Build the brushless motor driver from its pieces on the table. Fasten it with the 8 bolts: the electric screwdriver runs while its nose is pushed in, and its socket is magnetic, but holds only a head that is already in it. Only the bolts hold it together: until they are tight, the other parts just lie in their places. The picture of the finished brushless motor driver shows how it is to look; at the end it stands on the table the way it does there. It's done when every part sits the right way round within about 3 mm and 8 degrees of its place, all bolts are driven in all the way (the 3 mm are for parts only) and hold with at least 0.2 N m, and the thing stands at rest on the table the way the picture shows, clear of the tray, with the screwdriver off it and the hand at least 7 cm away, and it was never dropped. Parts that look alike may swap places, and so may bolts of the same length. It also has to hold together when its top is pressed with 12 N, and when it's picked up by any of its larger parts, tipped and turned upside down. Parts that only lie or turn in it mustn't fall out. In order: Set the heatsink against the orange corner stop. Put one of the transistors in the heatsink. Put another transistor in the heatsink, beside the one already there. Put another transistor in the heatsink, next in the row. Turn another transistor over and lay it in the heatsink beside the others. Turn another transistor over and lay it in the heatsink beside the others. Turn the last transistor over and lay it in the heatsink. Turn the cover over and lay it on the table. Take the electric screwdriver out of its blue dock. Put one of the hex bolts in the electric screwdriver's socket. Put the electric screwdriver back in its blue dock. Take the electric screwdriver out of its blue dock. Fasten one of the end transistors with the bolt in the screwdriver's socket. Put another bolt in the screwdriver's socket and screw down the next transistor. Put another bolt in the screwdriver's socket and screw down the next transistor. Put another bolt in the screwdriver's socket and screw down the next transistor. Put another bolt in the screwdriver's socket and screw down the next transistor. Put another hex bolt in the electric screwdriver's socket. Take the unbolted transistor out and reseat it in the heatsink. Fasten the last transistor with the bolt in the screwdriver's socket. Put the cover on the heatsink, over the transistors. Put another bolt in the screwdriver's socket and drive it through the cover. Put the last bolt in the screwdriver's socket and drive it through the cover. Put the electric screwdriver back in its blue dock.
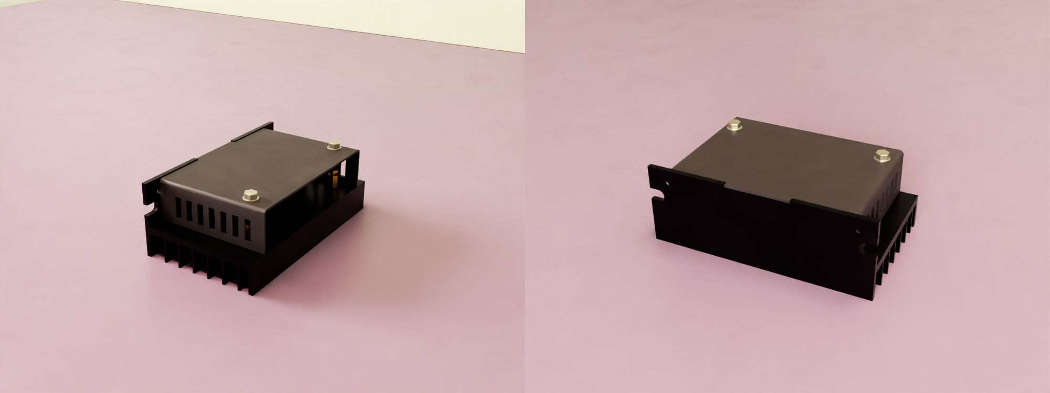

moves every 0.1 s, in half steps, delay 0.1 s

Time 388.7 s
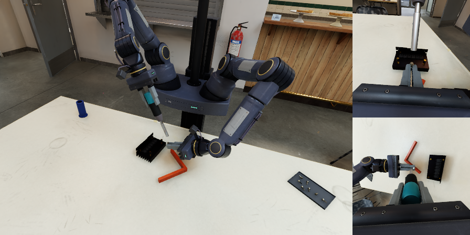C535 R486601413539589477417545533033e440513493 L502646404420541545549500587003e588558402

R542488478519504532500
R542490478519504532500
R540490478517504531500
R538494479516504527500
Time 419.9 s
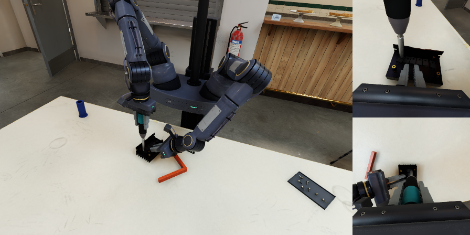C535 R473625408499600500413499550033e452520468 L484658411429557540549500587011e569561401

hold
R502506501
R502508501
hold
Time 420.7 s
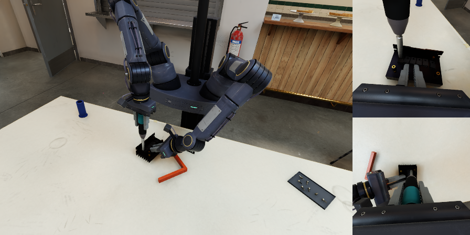C535 R473625408499600500413499550034e452520467 L484658411429557540549500587011e569561401

hold
hold
Re565478494
hold
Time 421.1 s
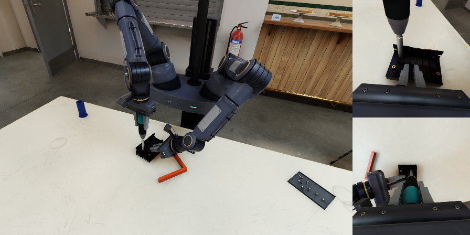C535 R473625408499600500413499550034e452520467 L484658411429557540549500587011e569561401

hold
hold
hold
R500508500
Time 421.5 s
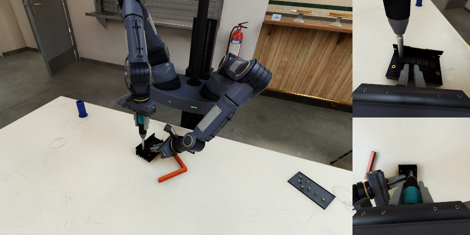C535 R474625408500600501413499550034e460517467 L484658411429557540549500587011e569561401

hold
hold
hold
R501510502
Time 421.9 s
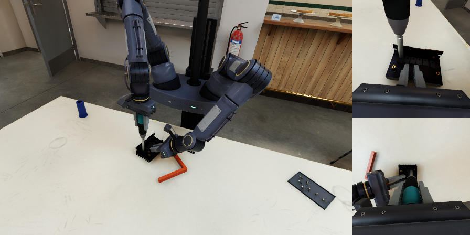C535 R474625408500600501413499550034e460517467 L484658411429557540549500587011e569561401

hold
hold
hold
hold
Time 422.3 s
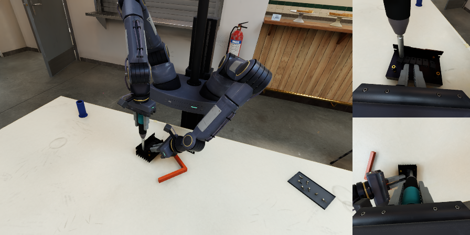C535 R474625408499600501413499550034e460517467 L484658411428557540549500587011e569561401

hold
Re509500495
hold
hold
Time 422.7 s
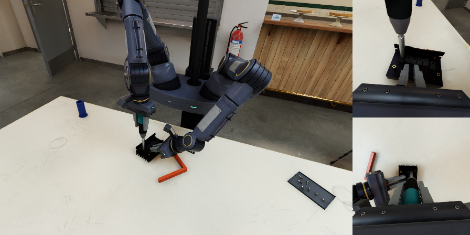C535 R473626408499600500413500550034e461517467 L484658411429558540549500587011e569561401

hold
R502508501
hold
hold
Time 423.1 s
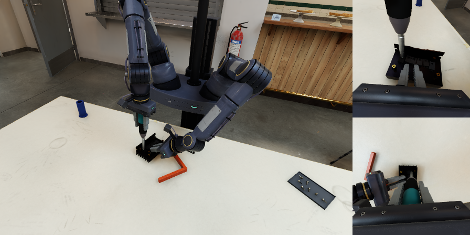C535 R473626408499600500413499550034e461516467 L484658411429557540549500587011e569561401

hold
hold
R502506501
hold
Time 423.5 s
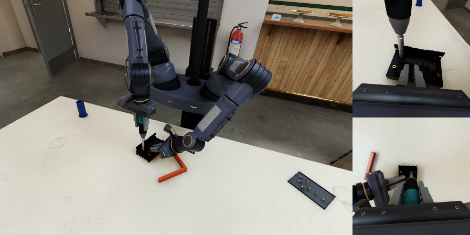C535 R473626408499600500413499550034e461517466 L484658411429557540549500587011e569561401

R501506502
hold
R501506502
Re507502496
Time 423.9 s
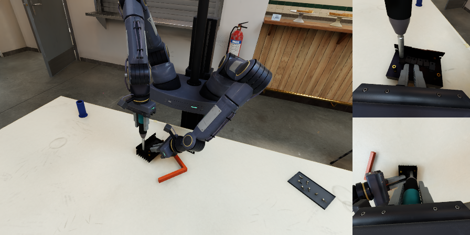C535 R473626408499600500413499550034e461517466 L484658411429557540549500587011e569561401

hold
hold
hold
hold
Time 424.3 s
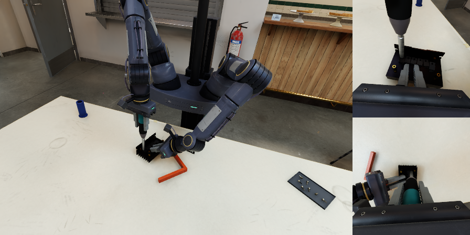C535 R473626408499600500413499550034e462517466 L484658411429557540549500587011e569561401

hold
hold
hold
hold
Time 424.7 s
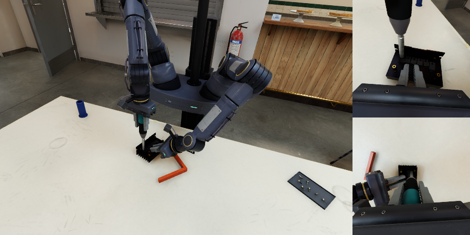C535 R473626408500600500413499550034e462517466 L484658411429557540549500587011e569561401

hold
hold
hold
hold
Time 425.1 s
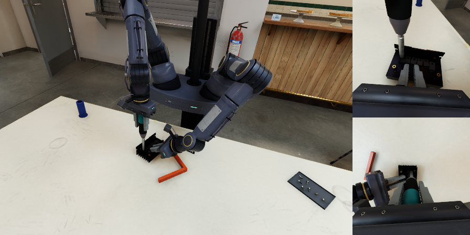C535 R473626408500600500413499550034e462517466 L484658411429557540549500587011e569561401

hold
hold
hold
hold
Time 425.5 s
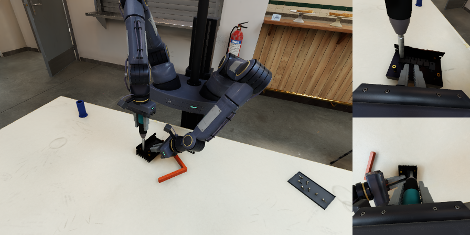C535 R473626408500600500413499550034e462517466 L484658411429557540549500587011e569561401

hold
hold
hold
hold
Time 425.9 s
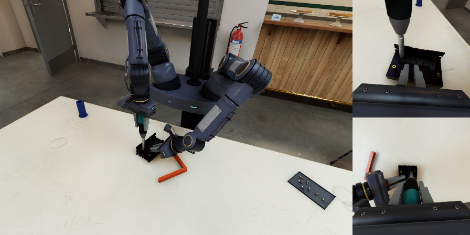C535 R473626408500600500413499550034e462517466 L484658411429557540549500587011e569561401

hold
hold
hold
hold
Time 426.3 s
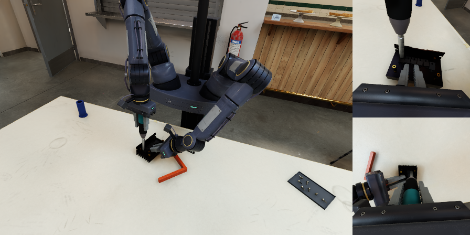C535 R473626408500600500413499550034e462517466 L484658411429557540549500587011e569561401

hold
hold
hold
hold
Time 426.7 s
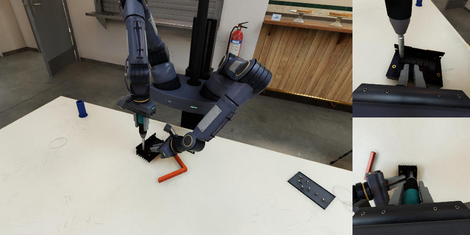C535 R473626408500600500413499550034e462517466 L484658411429557540549500587011e569561401

hold
hold
hold
hold
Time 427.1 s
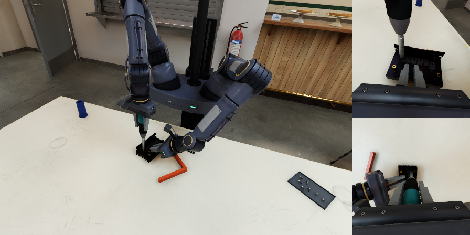C535 R473626408500600500413499550034e462517466 L484658411429557540549500587011e569561401

hold
hold
hold
hold
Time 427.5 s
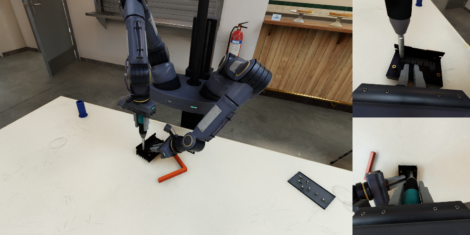C535 R473626408500600500413499550034e462517466 L484658411429557540549500587011e569561401

hold
hold
hold
hold
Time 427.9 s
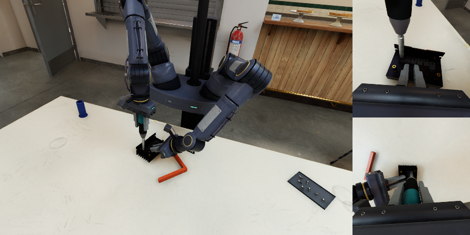C535 R473626408500600500413499550034e462517466 L484658411429557540549500587011e569561401

hold
hold
hold
hold
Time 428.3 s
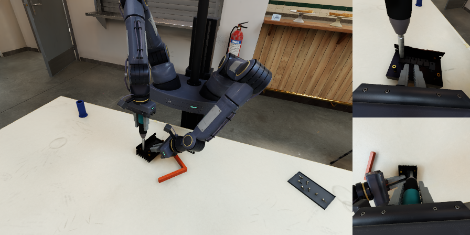C535 R473626408500600500413499550034e462517466 L484658411429557540549500587011e569561401

hold
hold
hold
hold
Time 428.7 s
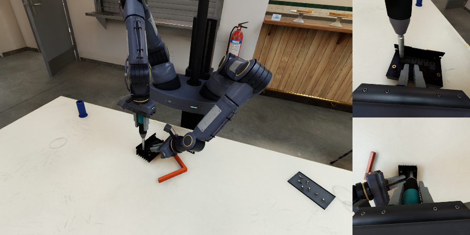C535 R473626408500600500413499550034e462517466 L484658411429557540549500587011e569561401

hold
hold
hold
hold
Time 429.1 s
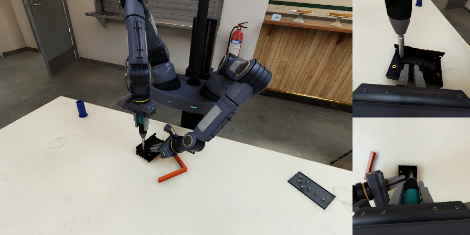C535 R473626408500600500413499550034e462517466 L484658411429557540549500587011e569561401

hold
hold
hold
hold
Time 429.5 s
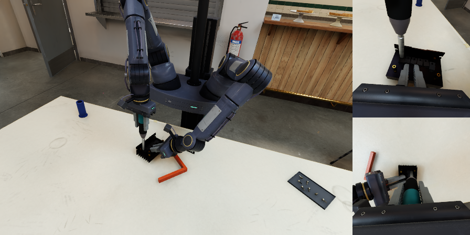C535 R473626408500600500413499550034e462517466 L484658411429557540549500587011e569561401

hold
hold
hold
hold
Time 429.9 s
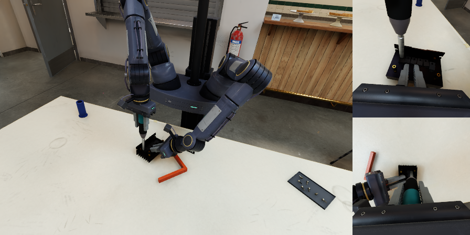C535 R473626408500600500413499550034e462517466 L484658411429557540549500587011e569561401

hold
hold
hold
hold
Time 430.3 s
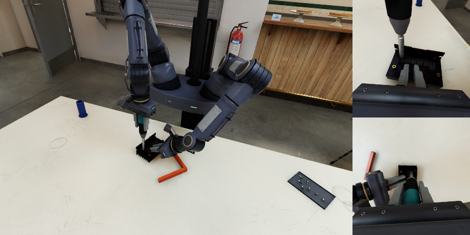C535 R473626408500600500413499550034e462517466 L484658411429557540549500587011e569561401

hold
hold
hold
hold
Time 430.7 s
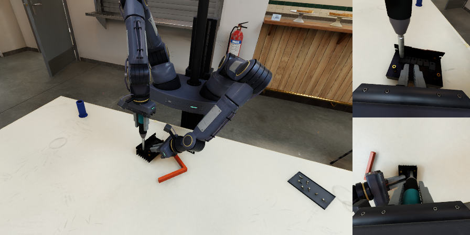C535 R473626408500600500413499550034e462517466 L484658411429557540549500587011e569561401

hold
hold
hold
hold
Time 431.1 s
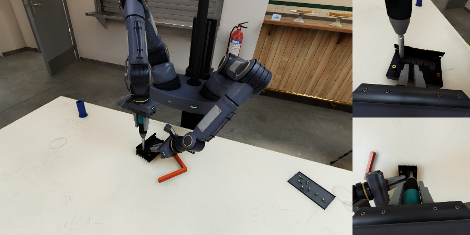C535 R473626408500600500413499550034e462517466 L484658411429557540549500587011e569561401

hold
hold
hold
hold
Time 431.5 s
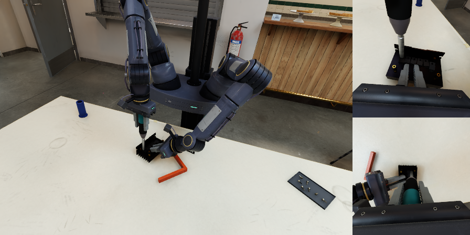C535 R473626408500600500413499550034e462517466 L484658411429557540549500587011e569561401

hold
hold
hold
hold
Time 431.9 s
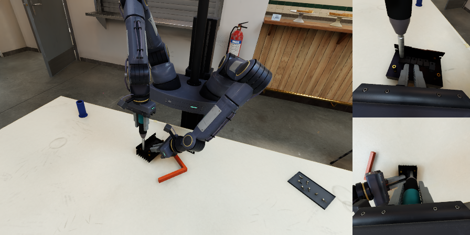C535 R473626408500600500413499550034e462517466 L484658411429557540549500587011e569561401

hold
hold
hold
hold
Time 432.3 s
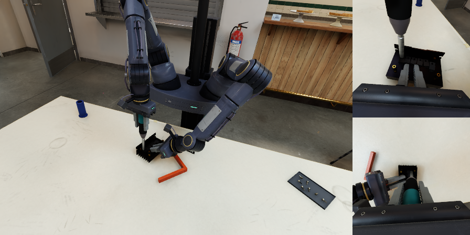C535 R473626408500600500413499550034e462517466 L484658411429557540549500587011e569561401

hold
hold
hold
hold
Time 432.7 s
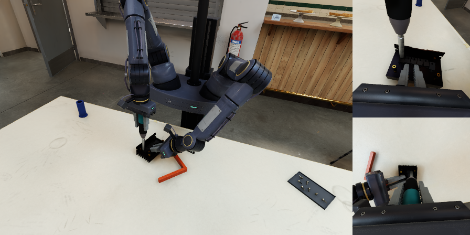C535 R473626408500600500413499550034e462517466 L484658411429557540549500587011e569561401

hold
hold
hold
hold
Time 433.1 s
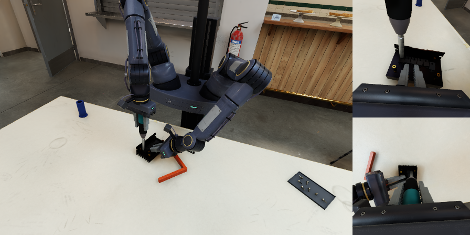C535 R473626408500600500413499550034e462517466 L484658411429557540549500587011e569561401

hold
hold
hold
hold
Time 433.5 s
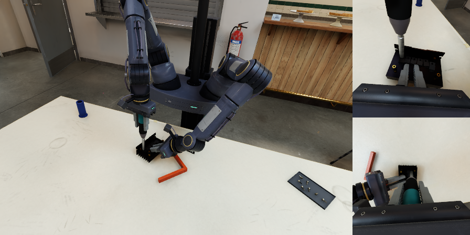C535 R473626408500600500413499550034e462517466 L484658411429557540549500587011e569561401

hold
hold
hold
hold
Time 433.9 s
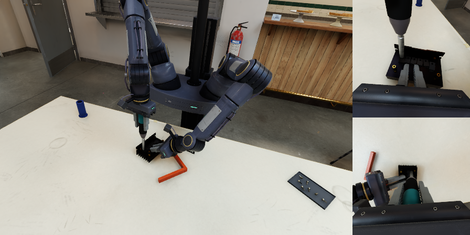C535 R473626408500600500413499550034e462517466 L484658411429557540549500587011e569561401

hold
hold
hold
hold
